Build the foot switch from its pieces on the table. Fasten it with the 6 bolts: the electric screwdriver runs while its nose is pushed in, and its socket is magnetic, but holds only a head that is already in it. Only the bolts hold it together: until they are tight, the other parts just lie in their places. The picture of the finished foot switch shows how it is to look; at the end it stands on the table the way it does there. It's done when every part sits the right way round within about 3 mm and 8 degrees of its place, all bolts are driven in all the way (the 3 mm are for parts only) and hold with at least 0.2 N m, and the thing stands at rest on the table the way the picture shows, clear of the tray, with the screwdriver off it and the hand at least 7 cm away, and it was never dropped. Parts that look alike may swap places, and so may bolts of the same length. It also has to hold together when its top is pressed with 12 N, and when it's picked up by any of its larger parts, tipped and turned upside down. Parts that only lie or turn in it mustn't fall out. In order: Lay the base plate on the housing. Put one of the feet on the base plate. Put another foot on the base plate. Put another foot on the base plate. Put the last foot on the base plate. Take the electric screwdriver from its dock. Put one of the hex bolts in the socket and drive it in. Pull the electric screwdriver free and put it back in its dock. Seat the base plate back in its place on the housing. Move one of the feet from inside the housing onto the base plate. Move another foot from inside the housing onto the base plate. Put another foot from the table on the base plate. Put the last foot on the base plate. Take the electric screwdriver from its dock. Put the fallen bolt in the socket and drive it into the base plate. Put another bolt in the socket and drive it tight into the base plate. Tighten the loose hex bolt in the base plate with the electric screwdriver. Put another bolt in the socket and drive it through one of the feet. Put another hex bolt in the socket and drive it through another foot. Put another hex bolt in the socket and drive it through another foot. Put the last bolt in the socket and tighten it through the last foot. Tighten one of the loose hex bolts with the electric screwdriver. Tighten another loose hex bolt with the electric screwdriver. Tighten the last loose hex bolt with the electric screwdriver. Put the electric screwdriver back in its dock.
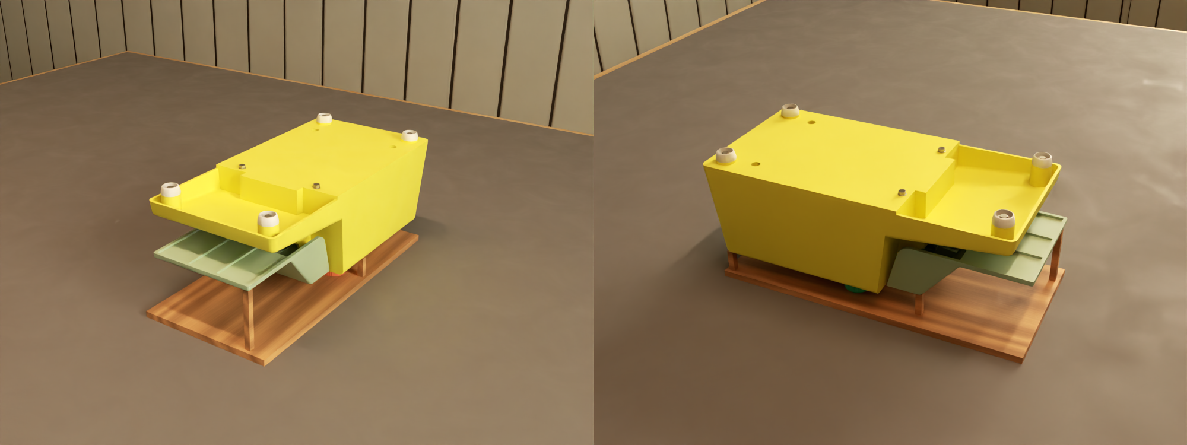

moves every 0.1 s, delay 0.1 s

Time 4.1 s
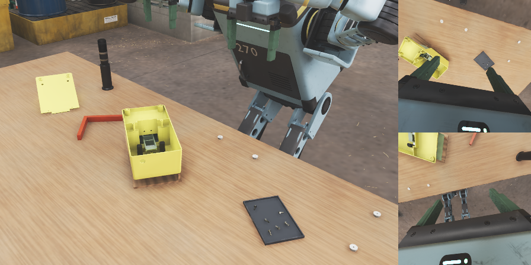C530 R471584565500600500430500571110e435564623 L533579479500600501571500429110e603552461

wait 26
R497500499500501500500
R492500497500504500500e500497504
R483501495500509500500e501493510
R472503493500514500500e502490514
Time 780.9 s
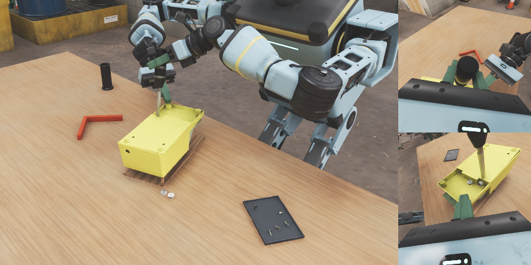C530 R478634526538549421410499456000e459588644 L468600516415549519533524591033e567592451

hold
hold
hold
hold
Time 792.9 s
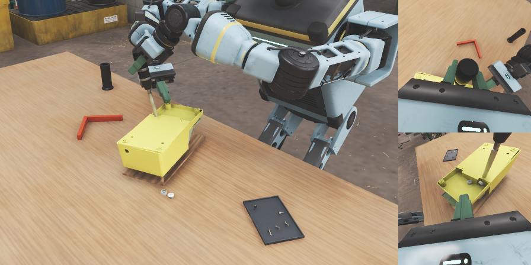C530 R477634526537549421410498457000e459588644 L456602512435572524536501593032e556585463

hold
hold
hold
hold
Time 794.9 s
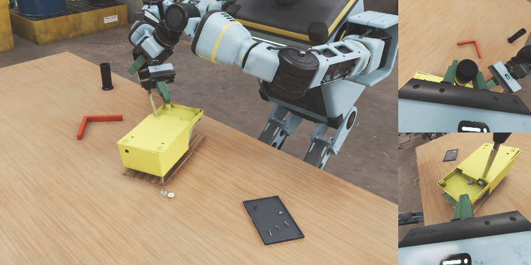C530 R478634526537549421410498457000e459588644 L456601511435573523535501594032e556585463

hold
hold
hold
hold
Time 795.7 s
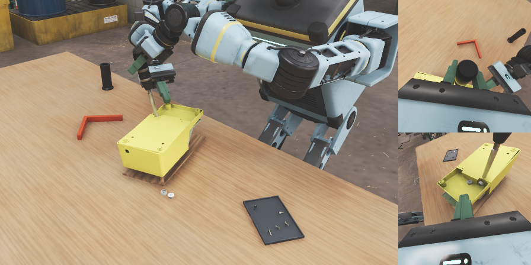C530 R478634526537549421410498457000e459588644 L456601511435573523535501594032e556585463

hold
hold
L496505494502499498500
R501512501 L496505493
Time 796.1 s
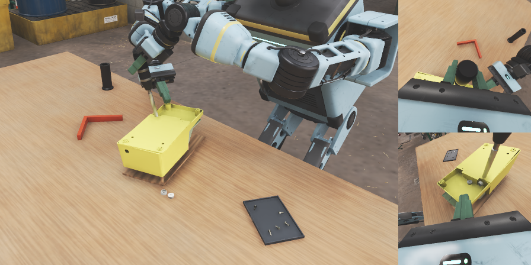C530 R478634526537549421410498457000e459588644 L456601511435573524535501594032e556585463

L496505493503499498500
L497506493502499498500
R501513500 L497505493502499498500
L496505493503499498500
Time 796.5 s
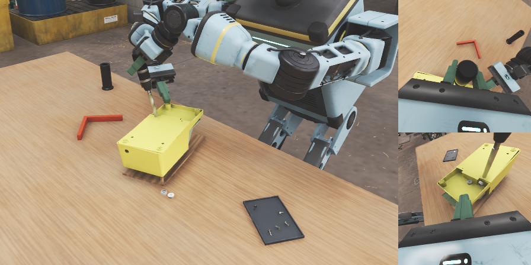C530 R477634526537549421410498457000e459588644 L456601510436572525534498594032e556585463

R501514501e498497495 L496506493503499497500
L496506493503499497500
L496506493503499498500
hold
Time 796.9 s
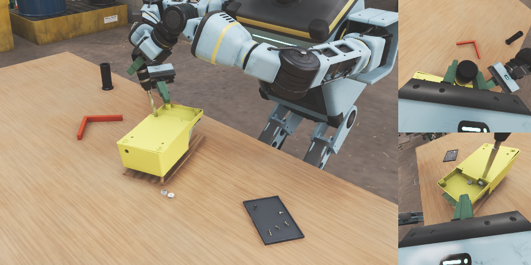C530 R477634526537549421410498457000e459587644 L455601510436572527535496594032e556585463

hold
hold
hold
hold
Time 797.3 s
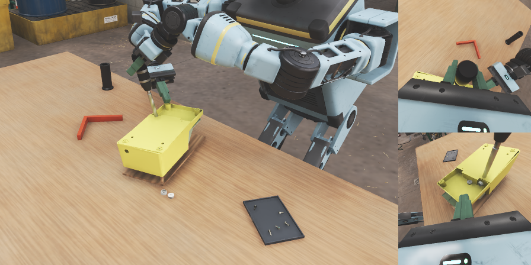C530 R477634526537549421410498457000e459587644 L455601509436572527534496594032e556585463

hold
R502514500
hold
hold
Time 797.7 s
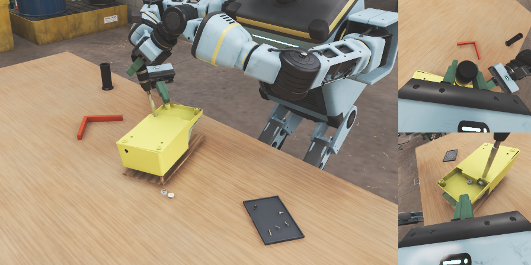C530 R477634526536549421410498457000e459587644 L455601509436572527533494594033e557585462

hold
hold
hold
hold
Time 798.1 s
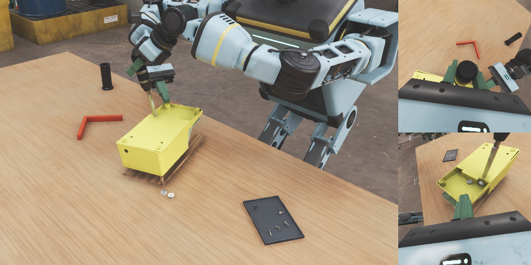C530 R477634526536549421410498457000e459587644 L455601509436572528534494594033e557585462

hold
hold
hold
hold
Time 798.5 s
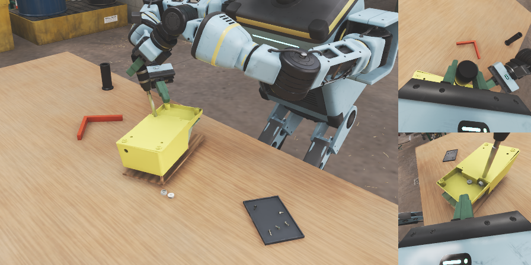C530 R477634526537549421410498457000e459587644 L455601509436572528534494594033e557585462

hold
hold
hold
hold
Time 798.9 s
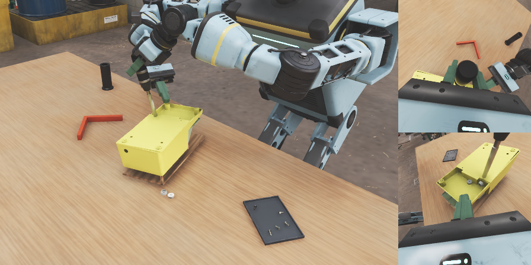C530 R477634526536549421410498457000e459587644 L455601509437572528534494594033e557585462

hold
hold
hold
hold
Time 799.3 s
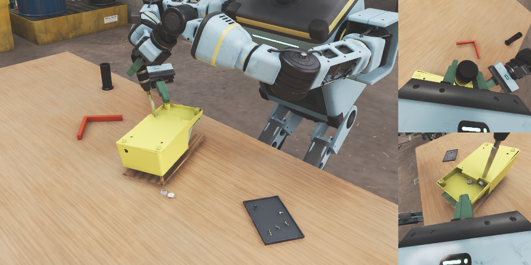C530 R477634526536549421410498457000e459587644 L455601509437572528534494594033e556585462

L497505497
hold
hold
hold
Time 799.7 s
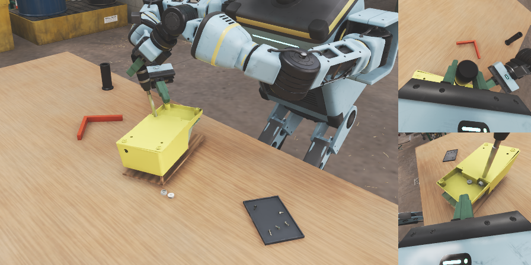C530 R477634526537549421410498457000e459587644 L455601509437572528534494594032e556585462

L497505496501499499500
L497505495502499499500
L497505494503499500500
R503515500 L497504494
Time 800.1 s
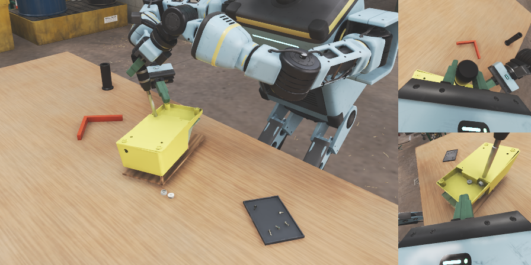C530 R477634526536549421410498457000e459587644 L455601508437572528534493594032e557586462

L497504494504499499500
L497505494
R502516500 L497505493504499499500
L497505493504499499500
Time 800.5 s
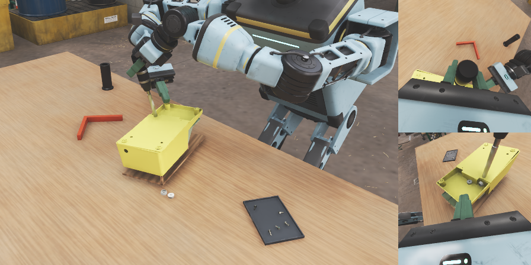C530 R477634526536549421410498457000e459587644 L455601507436571530533491594032e557587461

L497505494504499499500
hold
hold
hold
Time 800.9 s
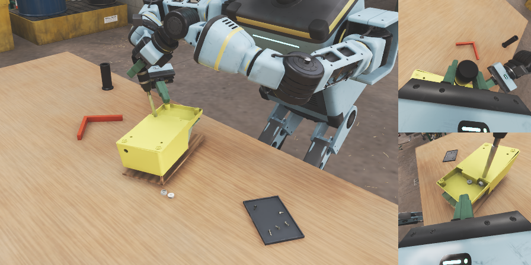C530 R477634526536549421410498457000e459587644 L456601506435570531533489594032e558588460

hold
hold
hold
hold
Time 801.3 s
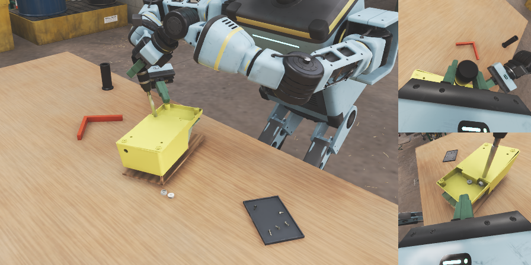C530 R477634526537549421410498457000e459587644 L456601506435570531533489594032e558587460

hold
hold
hold
hold
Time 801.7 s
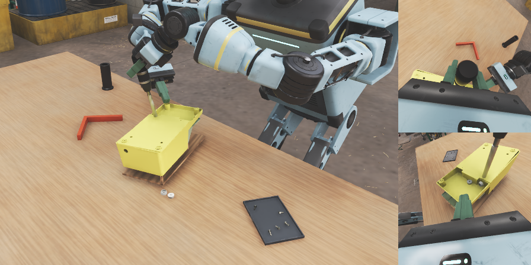C530 R477634526537548421410498457000e459587644 L456601507435570531533489594032e558587460

hold
hold
hold
hold
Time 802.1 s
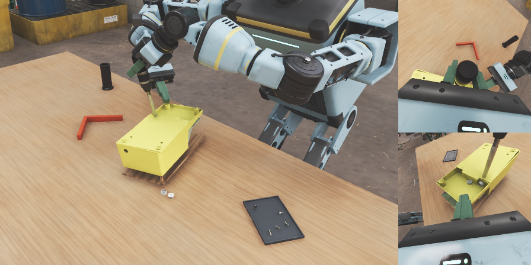C530 R477634526537548421410498457000e459587644 L456601507435570531533489594032e558587460

hold
hold
hold
hold
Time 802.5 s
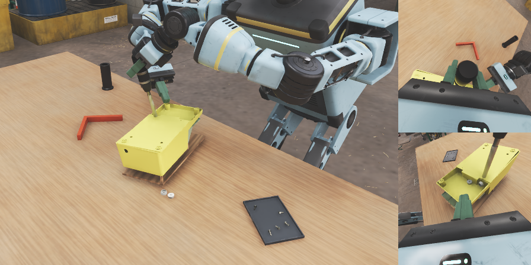C530 R477634526537548421410498457000e459587644 L456601506435570531533489594032e558587460

hold
hold
hold
hold
